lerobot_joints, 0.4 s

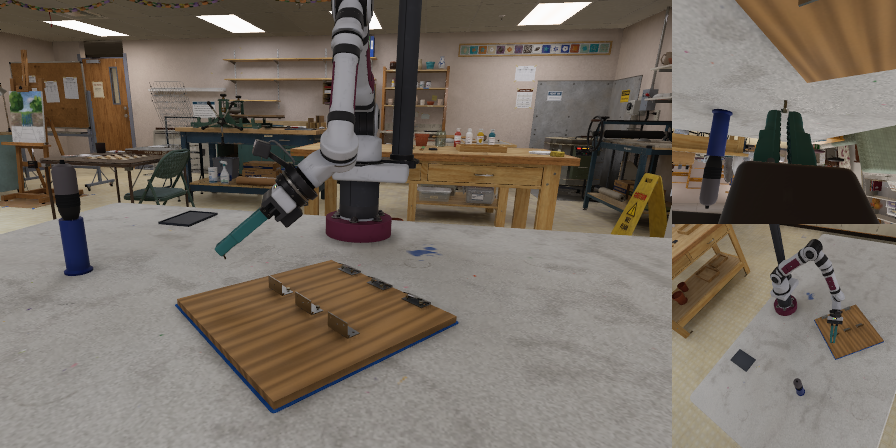R joints -3 43 113 -100 55 -46, 430 -156 87, 26 -72 -64, 94 33 1, 5. Camera 1015 151 295, -95 -20 -26, -21 98 2
{"j1.pos": -3.0, "j2.pos": 43.4, "j3.pos": 113.0, "j4.pos": -100.4, "j5.pos": 55.1, "j6.pos": -45.7, "grip.pos": 7}

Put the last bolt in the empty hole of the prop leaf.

{"j1.pos": -16.1, "j2.pos": 51.1, "j3.pos": 107.9, "j4.pos": -109.8, "j5.pos": 64.0, "j6.pos": -42.3, "grip.pos": 8}
